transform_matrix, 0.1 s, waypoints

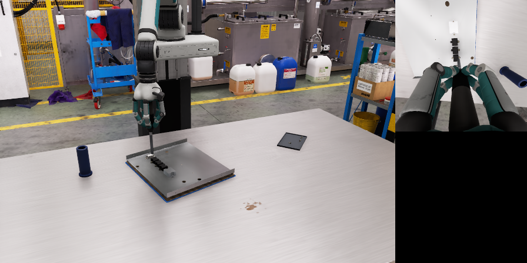R 578 -254 176, 9 -4 -100, -69 -72 -4, 21, tips 0 -21 146, 17 -8 146, 11 12 146, -10 15 145, -20 -4 145. Base. Camera 1704 -528 650, -85 35 -40, 38 93 0
matrix: 0.718 -0.690 0.092 0.578 -0.690 -0.722 -0.039 -0.254 0.093 -0.035 -0.995 0.176; gripper: 0.021; thumb: 0.000 -0.021 0.146; index: 0.017 -0.008 0.146; middle: 0.011 0.012 0.146; ring: -0.010 0.015 0.145; little: -0.020 -0.004 0.145
base: 0.000 0.000 0.000

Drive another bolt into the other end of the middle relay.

matrix: 0.718 -0.691 0.081 0.578 -0.690 -0.722 -0.041 -0.254 0.087 -0.026 -0.996 0.177; gripper: 0.026; thumb: 0.000 0.013 0.121; index: -0.021 0.011 0.109; middle: -0.016 -0.020 0.109; ring: 0.012 -0.021 0.107; little: 0.024 0.002 0.108
base: 0.000 -0.001 0.000
